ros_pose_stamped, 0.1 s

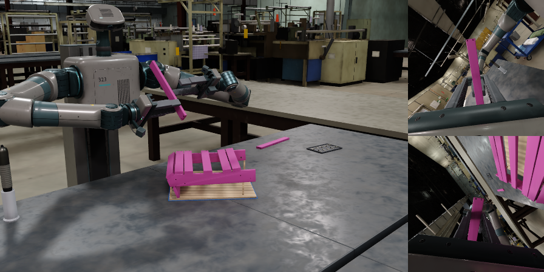R 555 -13 312, -2 100 0, -70 -1 -71, 29. L 500 55 367, 1 -100 0, -71 -1 -70, 48. Base. Camera 1748 -941 582, -72 65 -24, 67 74 -1
right_pose: {position: {x: 0.5550, y: -0.0129, z: 0.3121}, orientation: {x: -0.656, y: 0.262, z: 0.277, w: 0.652}}
right_gripper: {position: 0.0292}
left_pose: {position: {x: 0.4998, y: 0.0552, z: 0.3665}, orientation: {x: 0.274, y: -0.651, z: 0.654, w: 0.270}}
left_gripper: {position: 0.0482}
base: {forward: 0.0000, left: 0.0000, turn_left: 0.000}

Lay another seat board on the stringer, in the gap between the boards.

right_pose: {position: {x: 0.5538, y: -0.0213, z: 0.3117}, orientation: {x: -0.680, y: 0.238, z: 0.249, w: 0.647}}
right_gripper: {position: 0.0003}
left_pose: {position: {x: 0.5008, y: 0.1239, z: 0.3639}, orientation: {x: 0.281, y: -0.656, z: 0.645, w: 0.272}}
